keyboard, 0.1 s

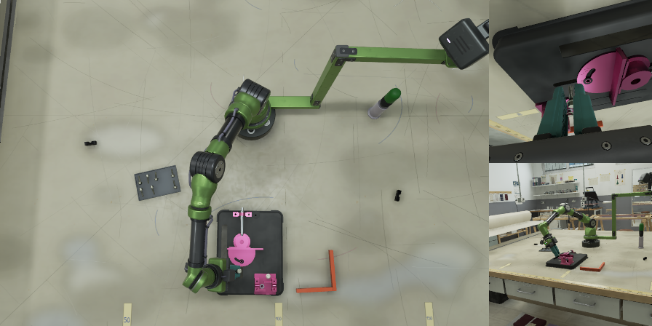R -22 1294 -115, 48 88 2, 3 -4 100, 14. Camera 1364, 1 98 18, 100 -1 0

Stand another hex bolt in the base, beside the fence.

> d1 f3 s2 k1 x14
